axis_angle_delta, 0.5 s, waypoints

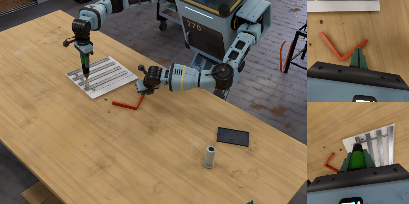R 633 -326 936, 0 0 -100, -18 -98 0, 33. L 501 -43 831, -17 -50 -85, -92 38 -5, 2. Base. Camera 1605 1013 2036, -58 -51 -64, -68 73 3

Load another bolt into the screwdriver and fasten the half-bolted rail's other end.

right position: 0.0 -0.1 -0.5; rotation: 0.20 0.96 -0.19 0.1; gripper: 0.0
left position: 2.5 -9.2 -0.4; rotation: -0.39 0.34 0.86 12.3; gripper: 0.0
base: 0.0 0.0 0.0
